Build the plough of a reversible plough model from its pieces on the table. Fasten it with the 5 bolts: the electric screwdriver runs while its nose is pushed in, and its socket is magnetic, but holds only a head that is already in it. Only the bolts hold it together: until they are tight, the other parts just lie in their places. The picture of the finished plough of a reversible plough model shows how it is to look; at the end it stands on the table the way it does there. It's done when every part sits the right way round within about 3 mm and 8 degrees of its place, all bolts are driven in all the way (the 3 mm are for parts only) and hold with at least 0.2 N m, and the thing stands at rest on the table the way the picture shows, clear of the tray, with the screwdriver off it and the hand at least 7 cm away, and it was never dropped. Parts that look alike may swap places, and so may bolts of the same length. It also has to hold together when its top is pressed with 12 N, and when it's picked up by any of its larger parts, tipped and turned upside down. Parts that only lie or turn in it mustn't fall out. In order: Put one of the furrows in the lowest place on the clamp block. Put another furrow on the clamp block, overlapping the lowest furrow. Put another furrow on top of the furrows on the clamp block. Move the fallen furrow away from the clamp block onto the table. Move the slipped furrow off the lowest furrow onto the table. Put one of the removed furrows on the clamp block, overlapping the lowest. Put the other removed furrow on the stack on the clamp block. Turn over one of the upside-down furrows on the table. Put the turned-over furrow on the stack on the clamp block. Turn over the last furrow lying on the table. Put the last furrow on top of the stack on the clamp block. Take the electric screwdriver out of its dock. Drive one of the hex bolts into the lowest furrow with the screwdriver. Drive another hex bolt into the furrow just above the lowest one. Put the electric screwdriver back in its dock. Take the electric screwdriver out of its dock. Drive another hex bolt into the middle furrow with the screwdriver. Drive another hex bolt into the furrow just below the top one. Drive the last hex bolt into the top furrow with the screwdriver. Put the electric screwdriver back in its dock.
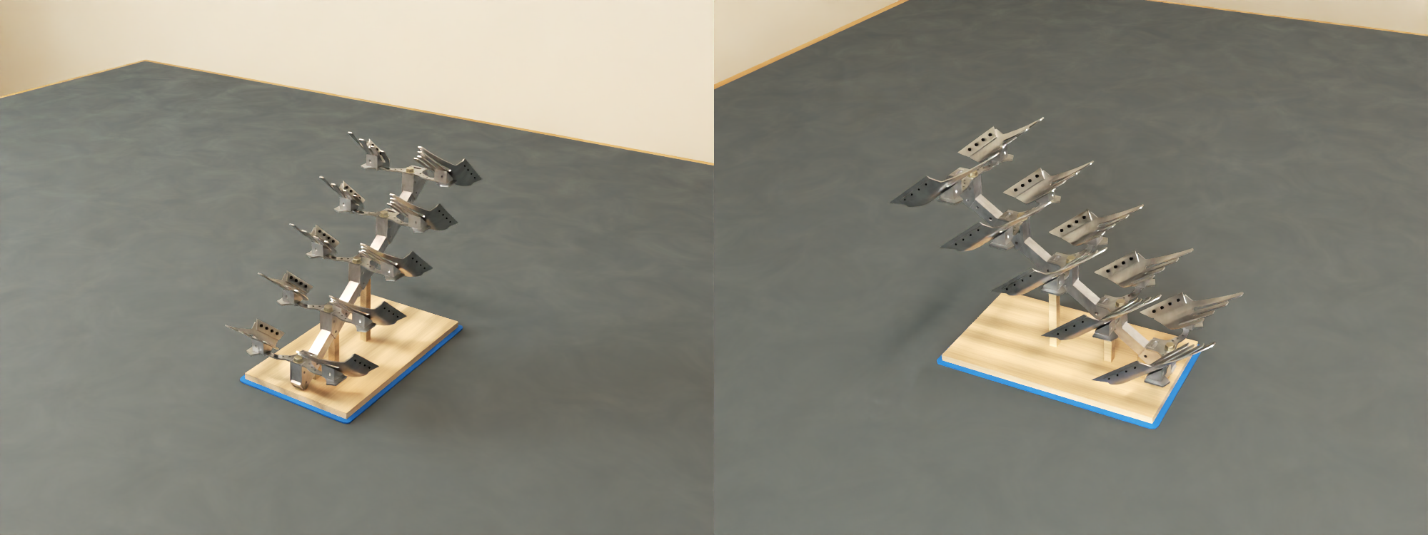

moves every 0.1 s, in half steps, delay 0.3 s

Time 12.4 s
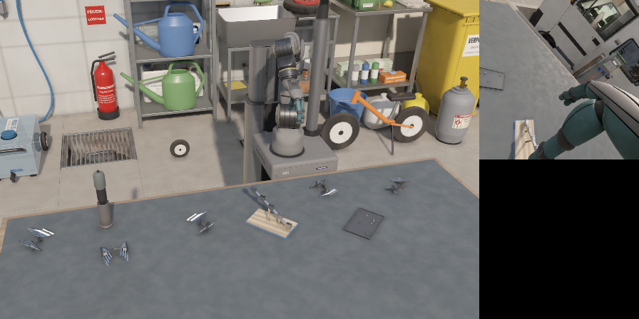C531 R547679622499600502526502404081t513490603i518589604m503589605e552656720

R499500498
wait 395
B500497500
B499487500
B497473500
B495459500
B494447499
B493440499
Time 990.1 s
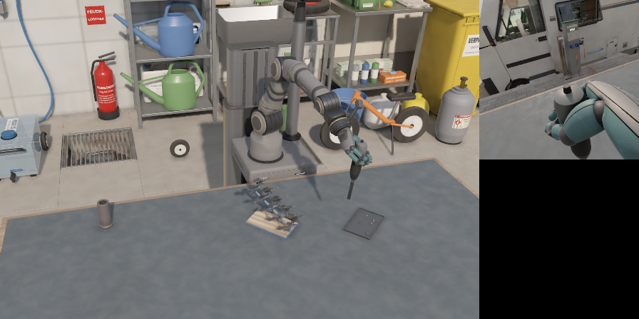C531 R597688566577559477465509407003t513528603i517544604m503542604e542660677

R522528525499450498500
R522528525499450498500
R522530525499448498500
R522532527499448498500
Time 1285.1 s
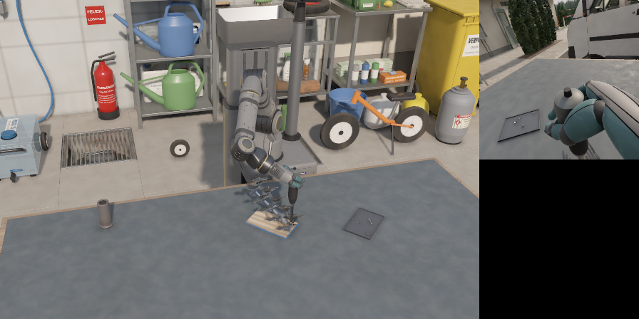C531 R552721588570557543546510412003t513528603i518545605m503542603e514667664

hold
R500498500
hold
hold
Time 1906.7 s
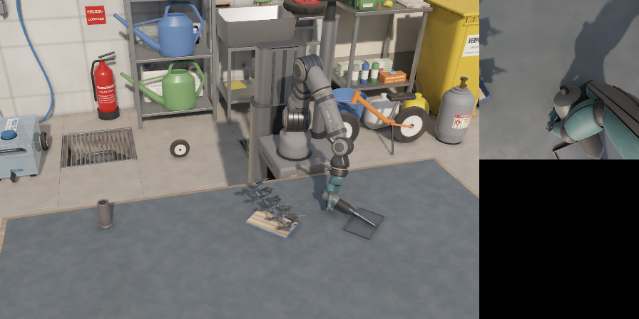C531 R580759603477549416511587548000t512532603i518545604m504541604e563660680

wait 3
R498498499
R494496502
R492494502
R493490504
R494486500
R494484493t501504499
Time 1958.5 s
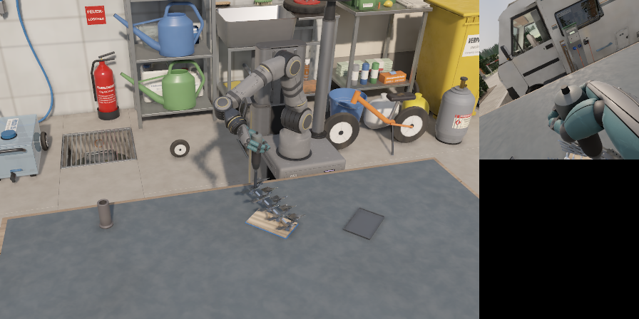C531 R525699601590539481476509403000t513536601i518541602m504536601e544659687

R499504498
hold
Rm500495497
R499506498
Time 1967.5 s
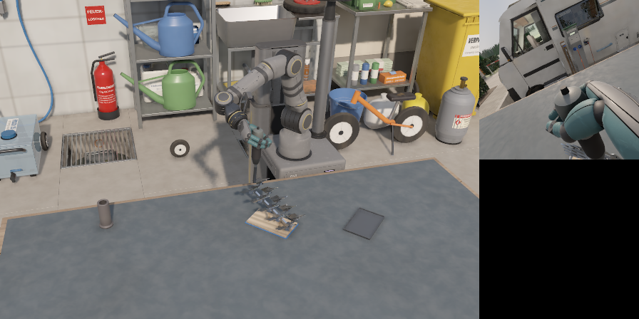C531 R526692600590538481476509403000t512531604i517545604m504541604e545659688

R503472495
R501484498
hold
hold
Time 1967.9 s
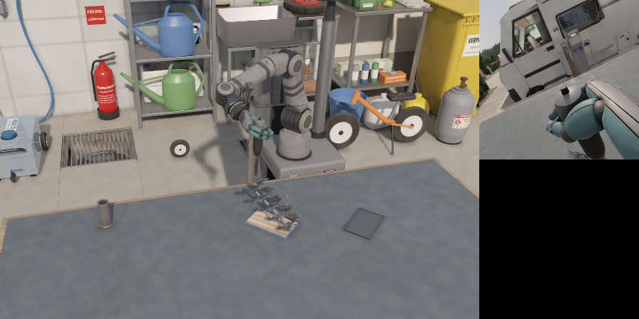C531 R527684600590538481476509403000t513532603i517545604m504541604e546658689

Ri500498500
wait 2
Ri500496499
Rt501503499
hold
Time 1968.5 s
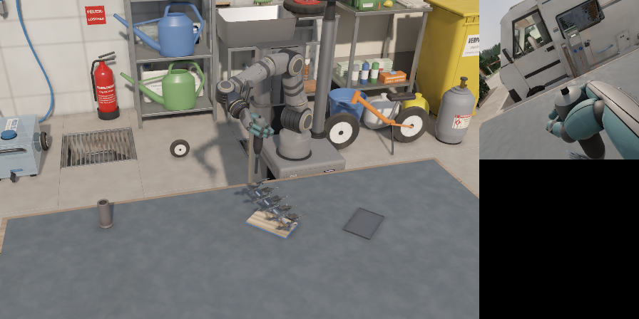C531 R527683600590538481476509403000t513532603i518546605m504541604e546658689

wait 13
Rt501502500
hold
hold
Rt501503499
Rt501504499
hold
hold
hold
hold
hold
Ri500496498
hold
hold
hold
hold
hold
hold
Ri499498500
hold
hold
Ri500496499
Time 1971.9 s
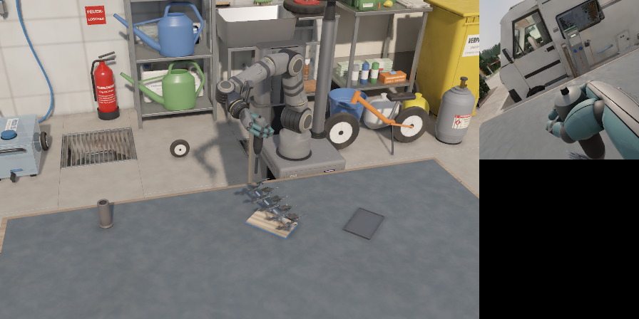C531 R527683600590538481476509403000t513531603i518544603m504541604e546658689

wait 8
Rt500503500
hold
hold
Rt501504499
hold
hold
hold
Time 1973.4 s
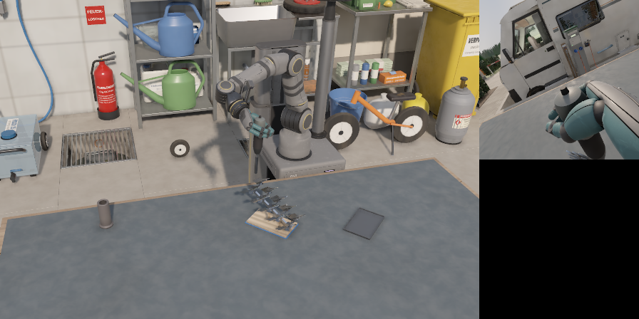C531 R527683600590538481476509403000t512531604i518545604m504541604e546658689

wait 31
Rt502503499
hold
hold
hold
Rt500503500
hold
hold
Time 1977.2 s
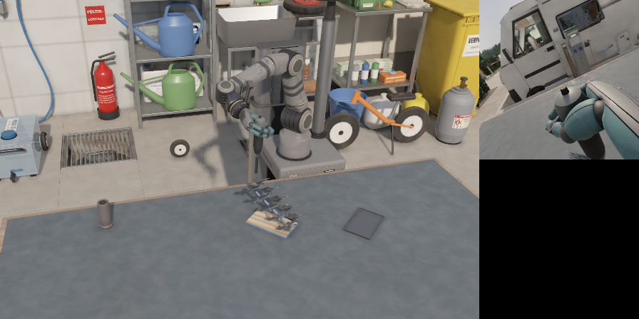C531 R527683600590538481476509403000t513531604i518545604m504541604e546658689

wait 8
R500494500
R499486498
R498472499
R498454499
R495438495500500500500
R491430490
R484436481499502498500
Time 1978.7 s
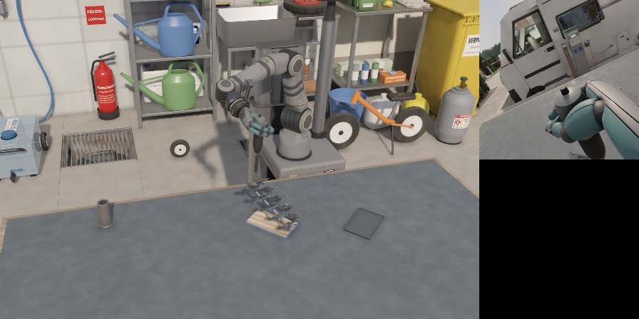C531 R527682599590538481475509403000t513530604i518545604m504541604e546658689

R480450474499502496500
R480466472
R483482476497502497500
R489492482
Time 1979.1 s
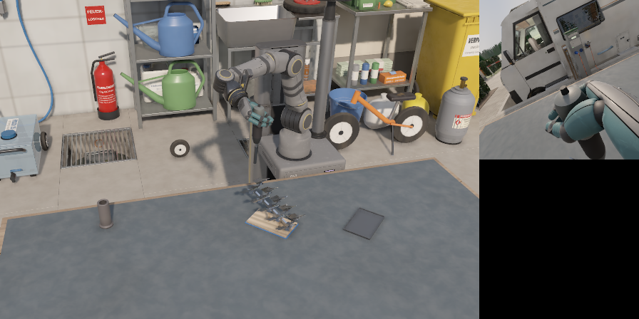C531 R525672598591538481476509404000t513530604i518545604m504541604e545659688

hold
hold
R499498498500500500500
hold
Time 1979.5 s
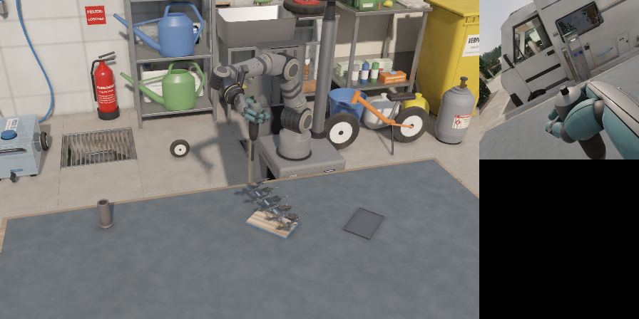C531 R522668594591536479475509404000t513530604i518545604m504541604e542661684

hold
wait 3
B499495500
Rt501505499 B497487500
B495478500
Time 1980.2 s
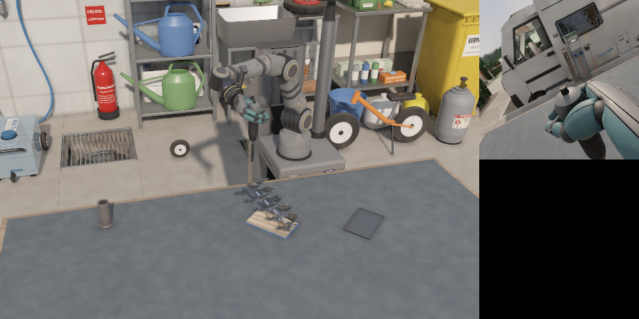C531 R522668594591535479475509404000t513530604i518545604m504541604e541661684

B493470499
Rt501504499 B491462499
B489454499
B488447499
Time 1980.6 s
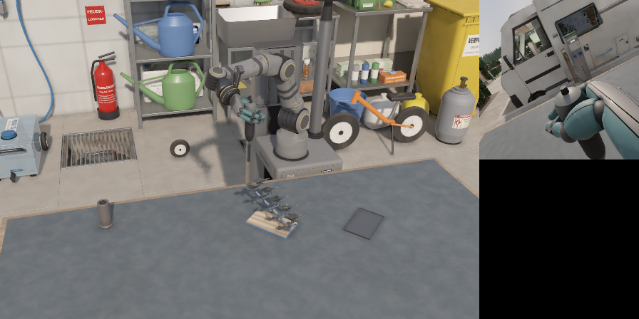C531 R518668594591535479475509404000t513531604i518545604m504541604e537661684

B486442499
B485437499
B484433499
B484429499
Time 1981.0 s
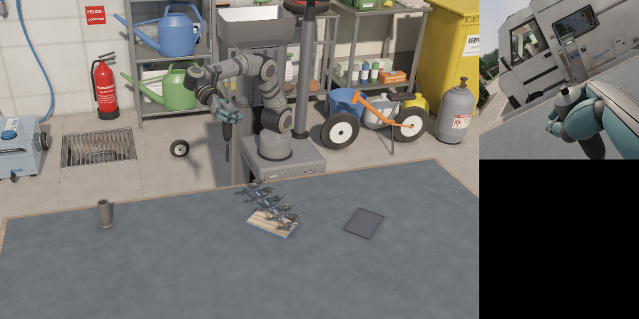C531 R499668593591535479474509404000t513531604i518545604m504541604e518661683

B484427499
B483427498
B483428498
B483429499
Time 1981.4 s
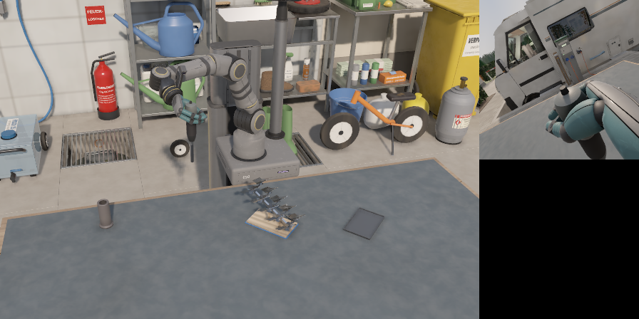C531 R471668591591535479474509404000t513531604i518545604m504541604e490661681

B484432499
B485435499
B486440499
B487446499
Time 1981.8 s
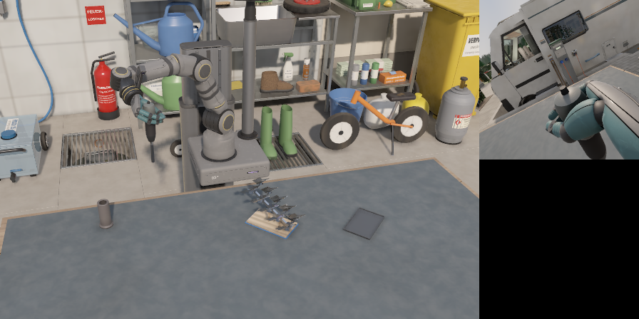C531 R439668590591535478474509404000t513531604i518545604m504541604e460661680

B489453499
B491460499
B493467499
B494476500
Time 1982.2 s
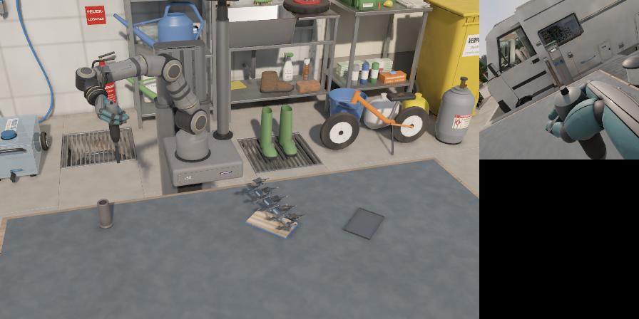C531 R413668589591535478473509404000t513531604i518545604m504541604e434661679

B496485500
R504498501 B499493500
hold
hold
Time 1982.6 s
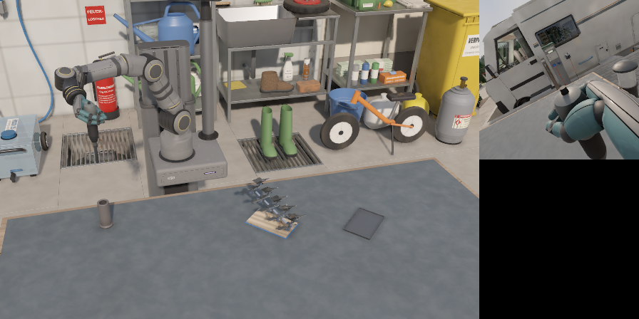C531 R398668588591535478473509404000t513531604i518545604m504541604e419661678

hold
Rt500504499
hold
hold
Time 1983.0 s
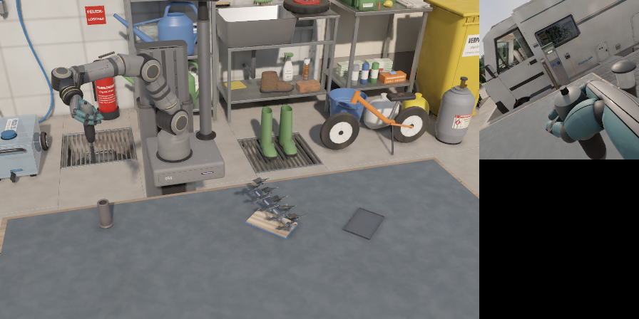C531 R397668588591535478473509404000t513531604i518545604m504541604e418661678

Rt501503499
hold
hold
hold
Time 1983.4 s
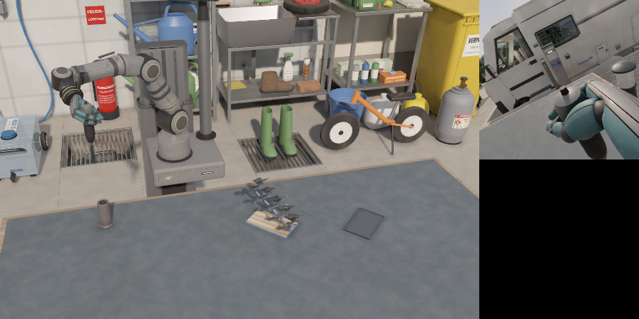C531 R397668588591535478473509404000t512531603i518545604m504541604e418661678

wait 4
R500502500
R502508499
R501520498
R503538497
R505554496
R505564496
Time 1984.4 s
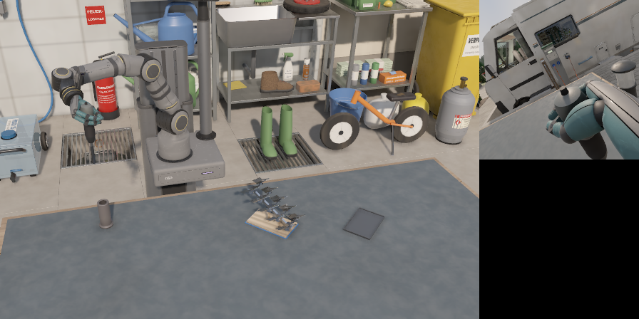C531 R397669588591535478473509404000t513531603i518545604m504541604e418661678

R505568496501498502500
R505572495
R505572495
R505572495
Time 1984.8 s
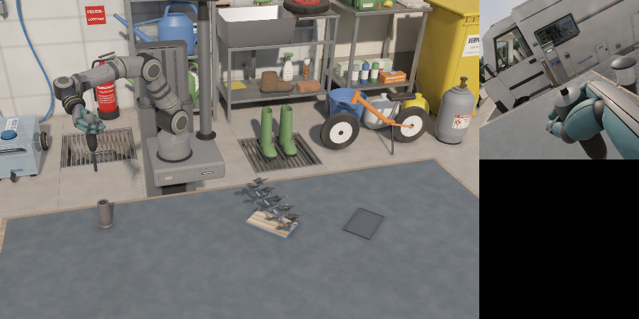C531 R398677588591535478473508404000t513531603i518545604m504541604e418660678

R505572495
R505570496
R505564496
R503550497
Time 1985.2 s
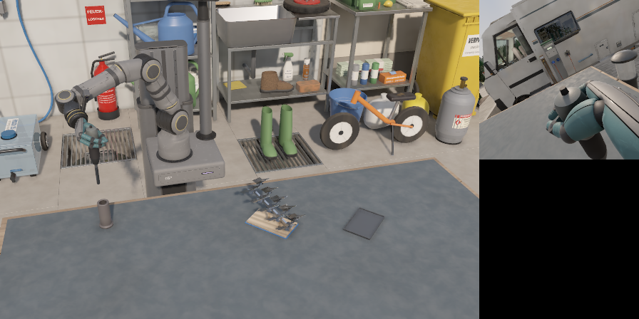C531 R398688587591535478474508404000t513531603i518545604m504541604e418661677

R501534498501498502500i500496498
hold
hold
hold
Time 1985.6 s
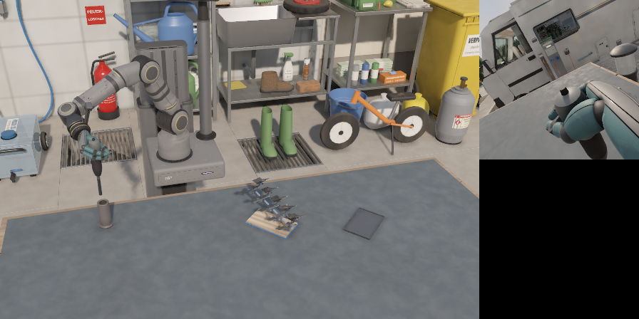C531 R399698587591535478474508404000t513531603i518545604m504541604e417662676

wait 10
R501498498500500500500
hold
hold
R500498500i499498500
hold
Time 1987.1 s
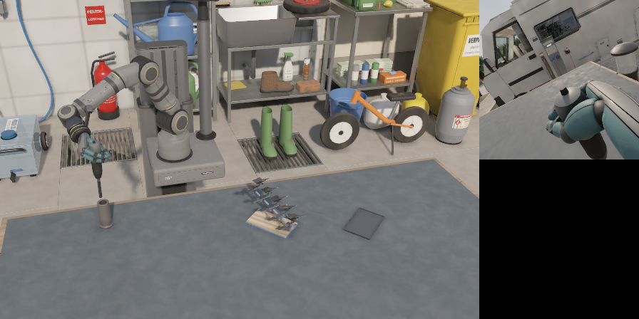C531 R399700587591535479475508404000t513532603i518543603m504541604e416662675

hold
hold
hold
hold
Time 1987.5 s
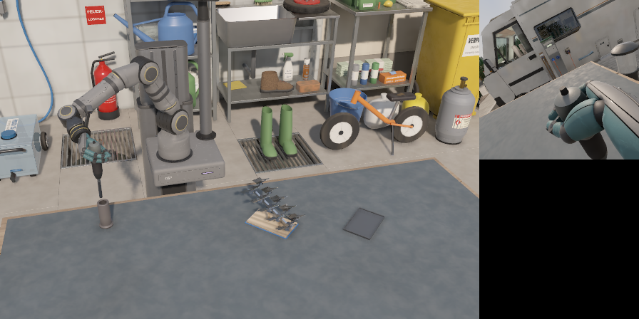C531 R399700586591535479475508404000t513532603i517544604m504541604e416662675

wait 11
Rt500503500
hold
Ri500496498
hold
hold
Rt501504499
Ri500497500
hold
Ri500497499
hold
hold
hold
hold
hold
hold
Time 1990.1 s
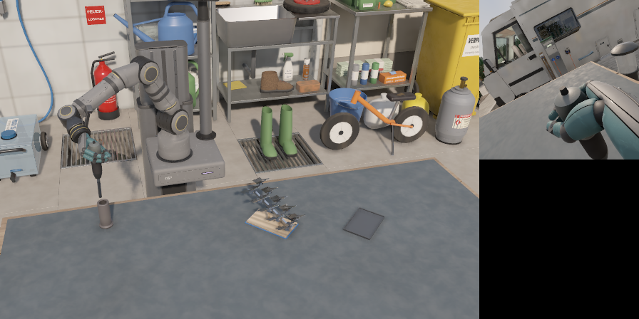C531 R399700586591535479475508404000t512531603i517545604m504541604e416662675

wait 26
Ri500498500
hold
hold
Ri500496499
hold
Rt502504499
hold
hold
Rt501503499
hold
hold
hold
hold
hold
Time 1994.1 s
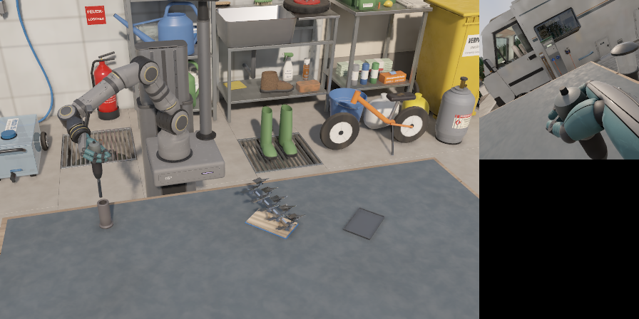C531 R399700586591535479475508404000t513532603i518545604m504541604e416662675

R500502500500500500500
R500506500499500498500
R500516500499500496500t500503500
R500526500498500494500
R500532500
R500536500t501504499
R500542500
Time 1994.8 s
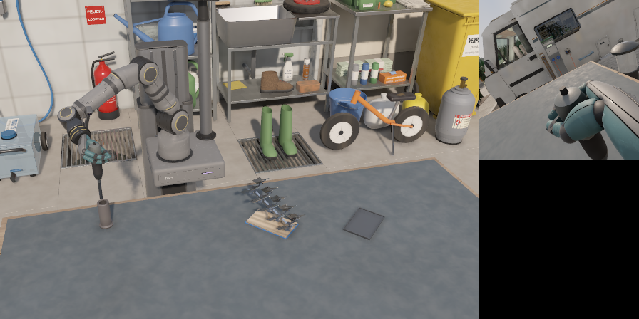C531 R399701587592534479475508404000t513531603i518545604m504541604e416662675

R500548500
R500556500
R500562500
R500568500
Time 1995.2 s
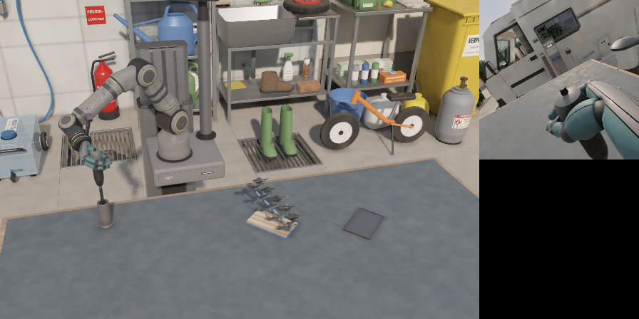C531 R399707587592532479475508403000t513531603i518545604m504541604e414664673

R500566500
R500554500
R502540499
R502522499
